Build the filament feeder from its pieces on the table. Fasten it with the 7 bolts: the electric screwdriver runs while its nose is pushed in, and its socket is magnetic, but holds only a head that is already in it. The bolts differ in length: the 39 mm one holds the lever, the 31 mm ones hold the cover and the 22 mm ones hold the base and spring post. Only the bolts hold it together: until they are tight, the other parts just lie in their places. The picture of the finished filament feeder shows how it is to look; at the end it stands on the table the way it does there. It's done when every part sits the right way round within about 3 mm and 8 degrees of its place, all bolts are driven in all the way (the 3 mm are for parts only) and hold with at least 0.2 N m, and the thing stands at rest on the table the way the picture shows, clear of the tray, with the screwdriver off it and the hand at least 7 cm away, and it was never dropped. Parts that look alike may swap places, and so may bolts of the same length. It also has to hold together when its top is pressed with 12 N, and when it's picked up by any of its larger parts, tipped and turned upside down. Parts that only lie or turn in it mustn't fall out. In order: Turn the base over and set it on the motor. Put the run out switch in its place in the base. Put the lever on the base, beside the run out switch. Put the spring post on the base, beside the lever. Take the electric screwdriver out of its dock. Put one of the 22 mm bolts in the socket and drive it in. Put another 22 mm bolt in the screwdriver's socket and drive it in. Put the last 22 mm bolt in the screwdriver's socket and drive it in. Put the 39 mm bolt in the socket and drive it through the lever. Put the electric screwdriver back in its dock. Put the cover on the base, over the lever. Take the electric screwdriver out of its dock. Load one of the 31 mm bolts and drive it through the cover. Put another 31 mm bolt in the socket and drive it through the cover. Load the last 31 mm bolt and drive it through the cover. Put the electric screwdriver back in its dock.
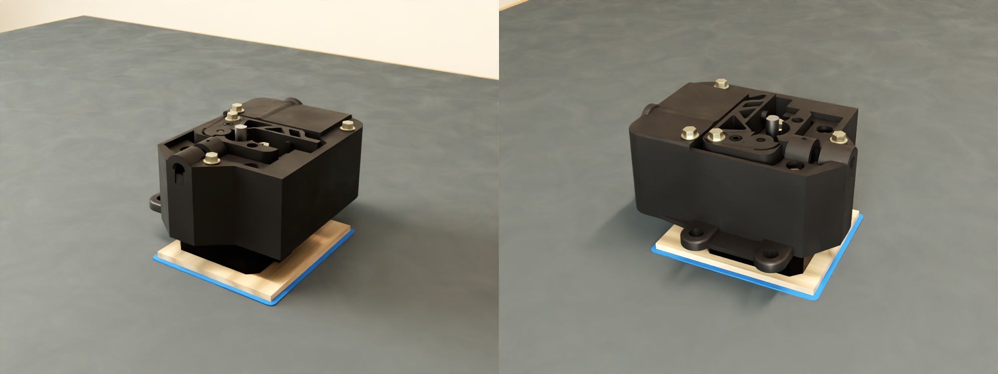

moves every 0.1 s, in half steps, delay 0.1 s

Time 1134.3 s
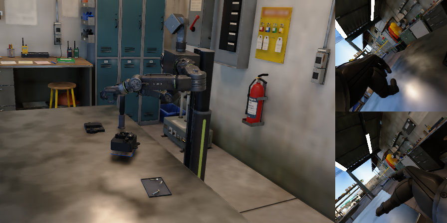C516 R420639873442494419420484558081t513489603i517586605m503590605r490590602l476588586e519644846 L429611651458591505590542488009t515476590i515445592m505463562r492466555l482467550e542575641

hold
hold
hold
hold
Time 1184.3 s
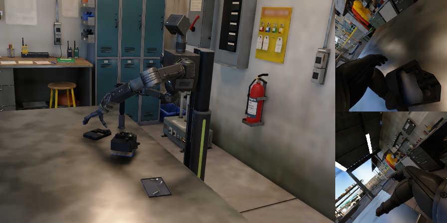C516 R420638873442494419420483558081t513489603i517586605m503590605r490590602l476588586e519645846 L408661698499600501595502468081t513526594i518395594m504395596r489394592l475398574e485578658

L510514507501540501500
L507530507500530500500
L504540504499518501500
L504536501
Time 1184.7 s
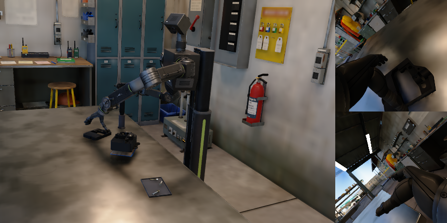C516 R420638873442494419420483558081t513489603i517586605m503590605r490590602l476588586e519643845 L409663699498600502587502451081t513526594i518395594m504395596r489394592l475398574e485579659

L503522500
hold
hold
hold
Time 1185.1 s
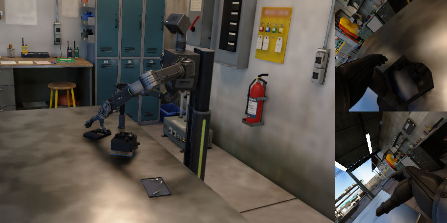C516 R420638873442494419420483558081t513489603i517586605m503590605r490590602l476588586e519643845 L409668699498600501585502448081t513526594i518395594m504395596r489394592l475398574e484582660

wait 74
L503500500
L503504500
L503510500
L501512501
L503514500
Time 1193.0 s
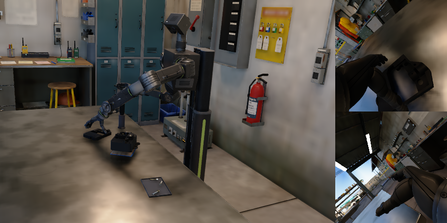C516 R420638873442494419420483558081t513489603i517586605m503590605r490590602l476588586e519643845 L409669699498600501585502448081t513526594i518395594m504395596r489394592l475398574e484583660

L504514501
L504514501
L503514500
L503514500
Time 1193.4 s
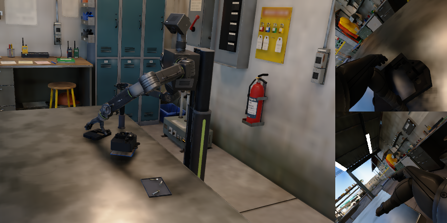C516 R420638873442494419420483558081t513489603i517586605m503590605r490590602l476588586e519643845 L409672699498600501585502448081t513526594i518395594m504395596r489394592l475398574e484584660

L503514500
L503512500
hold
hold
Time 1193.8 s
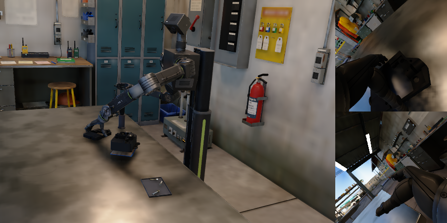C516 R420638873442494419420483558081t513489603i517586605m503590605r490590602l476588586e519643845 L410674699498600501585502448081t513526593i518395594m504395596r489394592l475398574e484586661

hold
Lt500502499i500505504m500505504r500506504l501503503
hold
Li500506504m500506504r500506504l501503503
Lt500496503i500502501m500501500l500503503
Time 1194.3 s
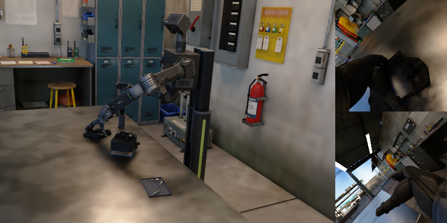C516 R420638873442494419420483558081t513489603i517586605m503590605r490590602l476588586e519643845 L410674699498600501585502448081t513528593i518399597m504398598r489399595l476401576e484587661

Lt500490506i500504502m500502500r500501501
Lt500485508i500507502m500503500r500503502l500505504
Lt500489505i500505502r500504502l500505504
Lt500492504i500505502m500503501r500505503l500505504
Lt500492504i500506503m500503502r500503501
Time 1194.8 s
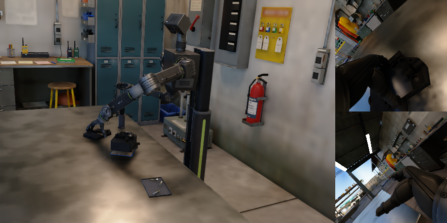C516 R420638873442494419420483558081t513489603i517586605m503590605r490590602l476588586e519643845 L410674699498600501585502448081t513520598i518403599m504402599r489402598l476406581e484586661

Lt500492503i500507503m500503502r500503501
Lt500490503i500508503m500504502r500503501l500502501
Lt501486504i500508503m500505502r500502501l500502502
Lt500487504i500509504m500506502r500502501l500503502
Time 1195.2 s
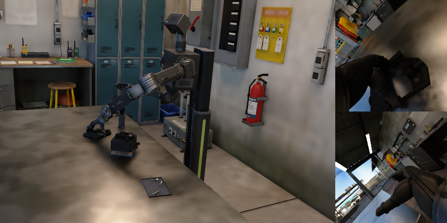C516 R420638873442494419420483558081t513489603i517586605m503590605r490590602l476588586e519643845 L409674699498600501585502448081t512516600i518405600m504404601r489404599l476409584e484586661

Lt500487504i500510504
Li500512504m500506502r500503501
Lt500487504l500501501
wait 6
Li499512504
hold
hold
Li500513504
hold
hold
hold
hold
hold
Lt500487503
hold
hold
hold
Lr500503501
hold
Li500514505
hold
Lt500488503
Lm500505501
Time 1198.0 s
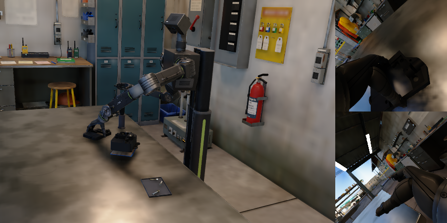C516 R420638873442494419420483558081t513489603i517586605m503590605r490590602l476588586e519643845 L410674699498600501585502448081t512514601i518405601m504406602r489405599l476413586e484586661

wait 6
Lr501503501
hold
Li499515505
L501484499m500504501
L503460497
L513436485501498501500t499489503r500504501e518452474
L530420470503494500500
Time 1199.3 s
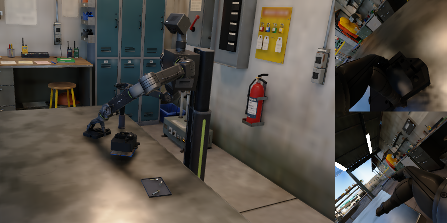C516 R419638873442494419420483558081t513489603i517586605m503590605r490590602l476588586e519643845 L409671699498600501585502448081t513515601i517405601m504406603r490406599l476413586e484585660

L547420451501488499500r500503501e565452446
Re499498499 L561422436501484499500
L566426427500482500500t498488503e598470443
L567424423500482500500i500514504
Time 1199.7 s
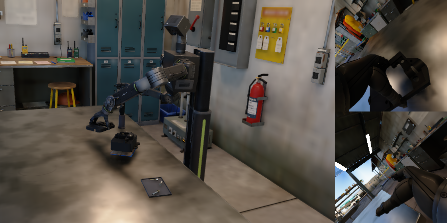C516 R420638873442494419420483558081t513489603i517586605m503590605r490590602l476588586e519646846 L417658691497600502589503454081t513515601i517405601m504406603r490406599l476413586e493576652

L568430422500482500500
L569432417501482499500
L572444414501480499500
L578454411501480499500e612494477
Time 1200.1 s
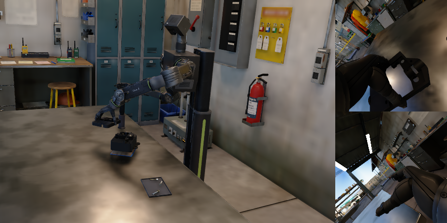C516 R420638873442494419420483558081t513489603i517586605m503590605r490590602l476588586e519645846 L428646677497600501593503463081t512515601i518405601m504406603r490406599l476413586e511572644

L582468407500478497500
L586480405500478497500r500504502
L587490404499478499500
L586496405500478500500
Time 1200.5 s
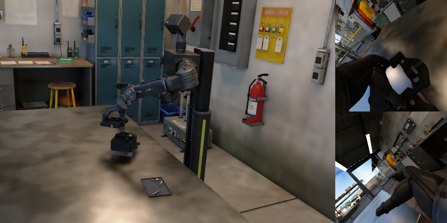C516 R420638873442494419420483558081t513489603i517586605m503590605r490590602l476588586e519644845 L441641661497600501597503475081t512515601i518405601m504406603r490406600l476413586e530572641

L575510420500482500500r500505502
L558526439500486500500r500506502
L534532463
L515530484499496499500
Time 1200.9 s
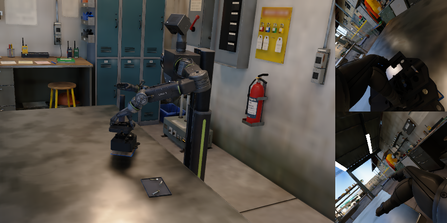C516 R420638873442494419420483558081t513489603i517586605m503590605r490590602l476588586e519644845 L453644649497600501599503485081t512515601i518406601m504406603r490406600l476413586e546575642

L504522496i500514504
L501512501m500503500
L501506501
hold
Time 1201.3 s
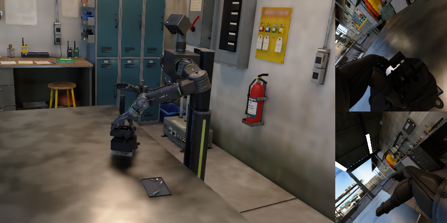C516 R420638873442494419420483558081t513489603i517586605m503590605r490590602l476588586e519644845 L453647647497600501599503486081t512515601i518406601m504406603r490406600l476413586e546575642

Lt499489503
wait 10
Lt498489503
hold
hold
hold
hold
Lr499505502
hold
hold
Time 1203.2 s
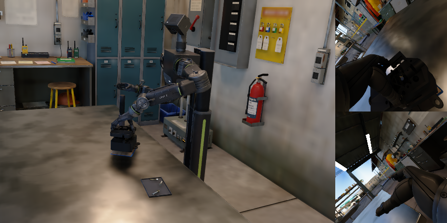C516 R420638873442494419420483558081t513489603i517586605m503590605r490590602l476588586e519644845 L454648647498600501599503486081t513516601i518406601m504406602r489406601l476413586e545575642

Lr500506502
hold
hold
hold
hold
Li500514504
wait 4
Lt497488502
hold
hold
Li500515505m501503501
Lr500507502
Lt497490502i500516505
hold
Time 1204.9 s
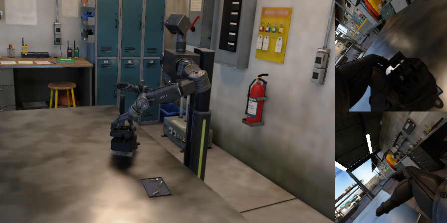C516 R420638873442494419420483558081t513489603i517586605m503590605r490590602l476588586e519644845 L454648647498600501599503486081t513514601i518405601m504406602r489406601l476413586e545575642

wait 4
Lm500503500
hold
hold
Lr501506502
hold
hold
hold
Lm500503501r500507502
Lt498490503
hold
Lr500506502
Lr500505502
Lt499488503i500514504m500502500
hold
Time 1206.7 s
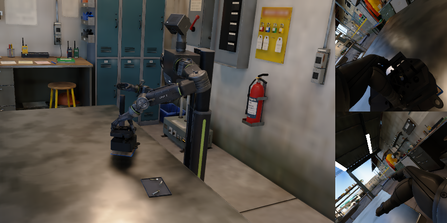C516 R420638873442494419420483558081t513489603i517586605m503590605r490590602l476588586e519644845 L454648647498600501599503486081t512516600i518406602m504407603r490407601l476413586e545575642

Lr500506502
hold
Li499515504
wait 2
Li500515504
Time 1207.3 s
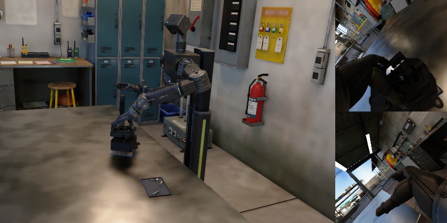C516 R420638873442494419420483558081t513489603i517586605m503590605r490590602l476588586e519644845 L454648647498600501599503486081t512516601i518406602m504406602r490407601l476413586e545575642

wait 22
Lr500505502
hold
Lr500506502
hold
Li500516505
hold
hold
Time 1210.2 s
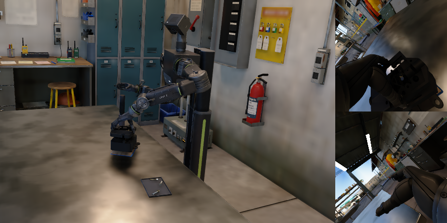C516 R420638873442494419420483558081t513489603i517586605m503590605r490590602l476588586e519644845 L454648647498600501599503486081t513515601i518406602m504406602r489407601l476413586e545575642

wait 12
Lm500503501
hold
L503500500501498501500r500505501
L504504501
L504508501
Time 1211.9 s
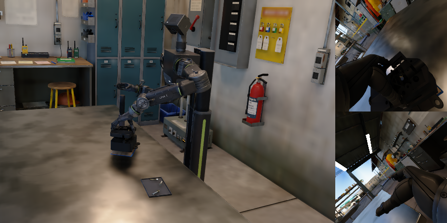C516 R420638873442494419420483558081t513489603i517586605m503590605r490590602l476588586e519644845 L454648647497600501599503487081t513516601i518406602m504406603r489407601l476413586e546575642

L503510503r500504501
L503510503r500503501
L501508501
L503506500
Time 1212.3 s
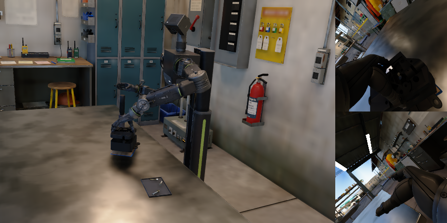C516 R420638873442494419420483558081t513489603i517586605m503590605r490590602l476588586e519644845 L454650647497600501599503487081t512515601i518406602m504406603r489406601l476413586e545575642

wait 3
L503498500
hold
L504498498
L506498500
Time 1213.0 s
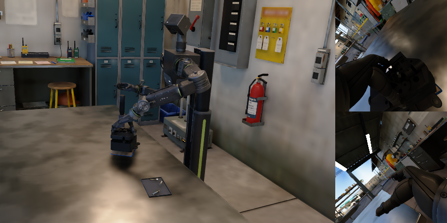C516 R420638873442494419420483558081t513489603i517586605m503590605r490590602l476588586e519644845 L454651647497600501599503487081t512515601i518406602m504406603r489406601l476413586e545576642

hold
L503500503
L503504503
L503508503
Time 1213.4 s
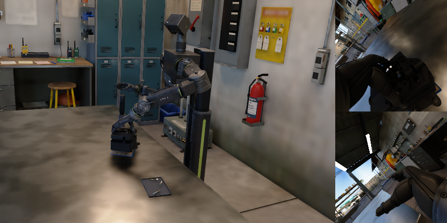C516 R420638873442494419420483558081t513489603i517586605m503590605r490590602l476588586e519644845 L455651647497600501599503487081t513515601i518406602m504406603r489406601l476413586e546576642

L501508501
L501508501
L501508501t497488502
L501508501
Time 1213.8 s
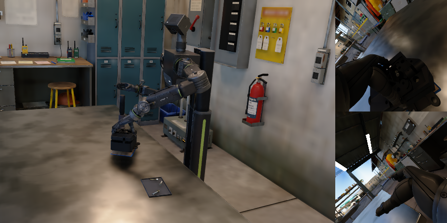C516 R420638873442494419420483558081t513489603i517586605m503590605r490590602l476588586e519644845 L455652647497600501599503487081t513515601i518406602m504406603r489406601l476413586e545576642

L503506500r501504501
L503506500
L501504501t498490502
L501506501
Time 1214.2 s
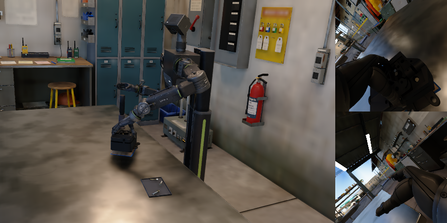C516 R420638873442494419420483558081t513489603i517586605m503590605r490590602l476588586e519644845 L455654647497600501599503487081t512514601i518405602m504406603r490406600l476413586e544576642

L501506501r500504501
L501506501
hold
Lt499490502
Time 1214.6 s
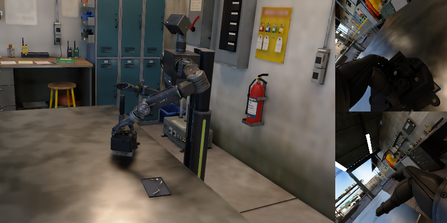C516 R420638873442494419420483558081t513489603i517586605m503590605r490590602l476588586e519644845 L455654647497600501599503487081t512514601i518405602m504406603r490406600l476413586e544576642

L501498501t500490503
hold
hold
Lr500503501
hold
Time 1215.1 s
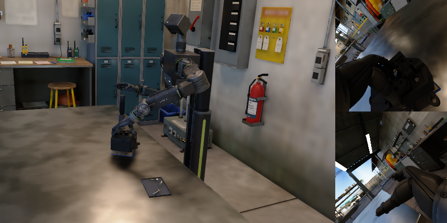C516 R420638873442494419420483558081t513489603i517586605m503590605r490590602l476588586e519644845 L455654647497600501599503487081t512515601i518406602m503406602r490406600l476413586e544576642

hold
Lm499502500
hold
Lt501489503
hold
Lt500494502i500508503m500501500r500502501
Lt499500500i500501500m500500501r500501500
Lt500501499i500499499m500499499r500499499l500499500
Lt500502499i500499499m500498499r500498499l500498499
Lt499502499i500498499m500498498r500498499l500497498
Lt497502499i500498499m500497498r500497498l500498498
Lt502508495i500492494m500492494r500493495l499488491
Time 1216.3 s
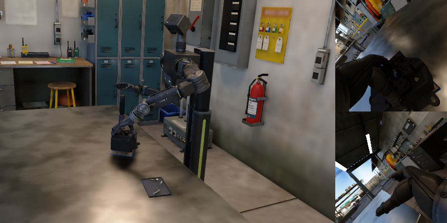C516 R420638873442494419420483558081t513489603i517586605m503590605r490590602l476588586e519644845 L455654647497600501599503487081t512518599i518403600m504403601r490403599l477412585e544576642

Lt500507495m500493495r500493495l499489491
Li500495496r500494495
L501500501t500502498m500498499
L501492501l499497497
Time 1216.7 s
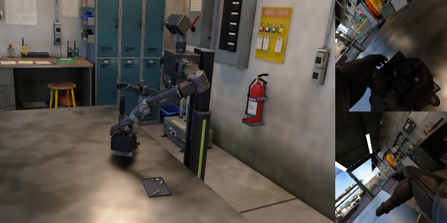C516 R420638873442494419420483558081t513489603i517586605m503590605r490590602l476588586e519644845 L455654647497600501599503487081t511525594i518396595m503396596r490396593l476403579e544576642

L501478501t501500500r500499500
L501464501l499497497
L503454500
L503450500l500497497
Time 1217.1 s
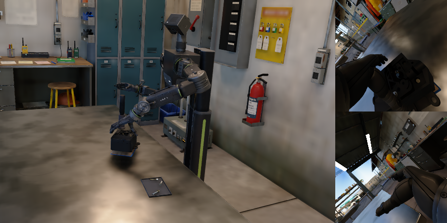C516 R420638873442494419420483558081t513489603i517586605m503590605r490590602l476588586e519644845 L455652647497600501599503487081t512526594i518396595m503396596r490395592l476402578e545576642

L501452501
L501464501
hold
L501490501
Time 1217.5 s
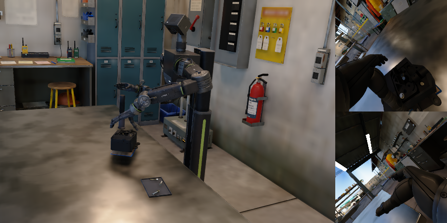C516 R420638873442494419420483558081t513489603i517586605m503590605r490590602l476588586e519644845 L455644647497600501599503487081t513526594i518396595m503396596r490395593l476399575e548575642

hold
hold
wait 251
Lt500495503i498505503m500503501r500501500
Lt501471508i496525511m500524504r500512505l500504504
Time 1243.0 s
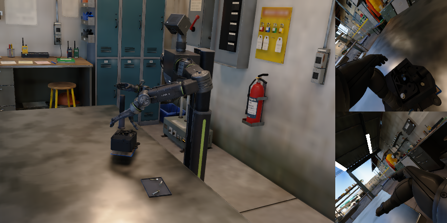C516 R420638873442494419420483558081t513489603i517586605m503590605r490590602l476588586e519644845 L455643647497600501599503487081t513526594i518396595m503396596r490395593l476399575e549575642

Lt502448497i496546513m500554491r500548501l501524513
Lt504445476i499554506m501560471r501564481l504556506
Lt510464466i500541499m502540465r502554460l505562478
Lt502499469i501521497r502525465l504541463
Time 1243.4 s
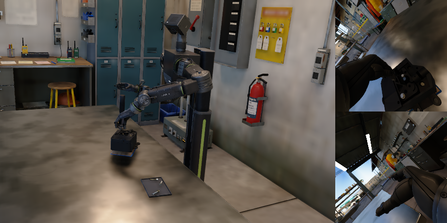C516 R420638873442494419420483558081t513489603i517586605m503590605r490590602l476588586e519644845 L455643647497600501599503487000t520449596i514444608m504456580r490453586l478441587e549575642

Lt493517476l501513470
Lt489525481i502514497m500501497l500501488
Li502512498r500500496l500500496
Lt485532482l500500498
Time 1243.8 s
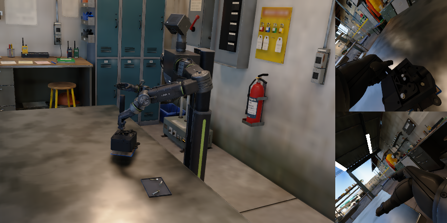C516 R420638873442494419420483558081t513489603i517586605m503590605r490590602l476588586e519644845 L455643647497600501599503487000t535423573i513449607m505463563r492466558l481467551e549575642

Lt487534508
Lt495525517i500502499m500500499
Lt495524516
Lt496521514i500498501
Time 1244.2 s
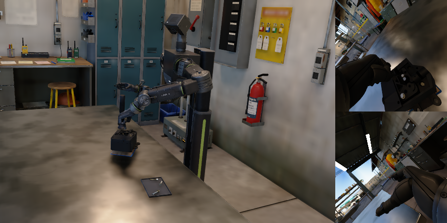C516 R420638873442494419420483558081t513489603i517586605m503590605r490590602l476588586e519644845 L455643647497600501599503487000t524441555i516467602m505463563r491466556l481467550e549575642

Lt495518511
Lt495518511
L502498507i498491504
L504498522
L506500544
L509500565t495518510
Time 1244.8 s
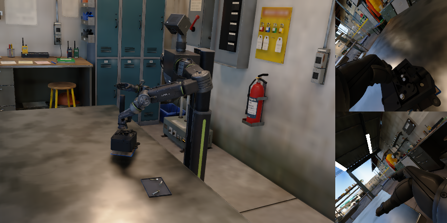C516 R420638873442494419420483558081t513489603i517586605m503590605r490590602l476588586e519644845 L455643648497600501599503487000t524442557i517471600m505463562r491466556l481467550e549575642

L511504572
L509512565
L507522549
L504528528
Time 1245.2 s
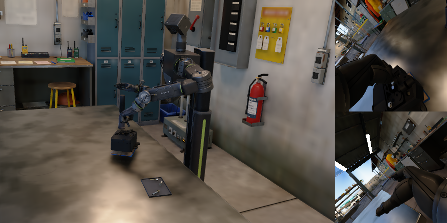C516 R420638873442494419420483558081t513489603i517586605m503590605r490590602l476588586e519644845 L456644659497600501599503487000t524443557i517471600m505463562r491466556l481467550e549575643

L504528514
L503518506
hold
hold
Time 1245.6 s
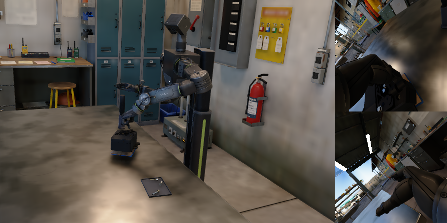C516 R420638873442494419420483558081t513489603i517586605m503590605r490590602l476588586e519644845 L457648662497600501599503487000t524443557i517471600m505463562r491466556l481467550e547576642

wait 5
L501500501
L501504501
L500510500
L501512499
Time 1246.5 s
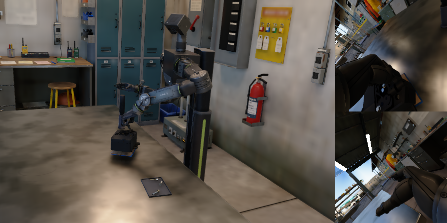C516 R420638873442494419420483558081t513489603i517586605m503590605r490590602l476588586e519644845 L457649662497600501599503487000t524443557i517471600m505463562r491466556l481467550e547576642

L503514500
hold
L501498501i498489505
Li498488505
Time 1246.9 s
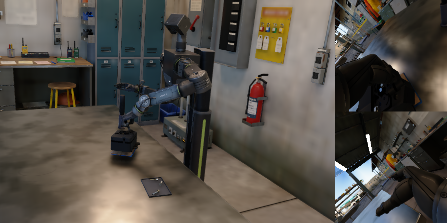C516 R420638873442494419420483558081t513489603i517586605m503590605r490590602l476588586e519644845 L457651662497600502599503487000t524443557i517471600m505463562r491466556l481467550e546576642

L501496499i498486506
Li497485506
Li497484506
Li497482506
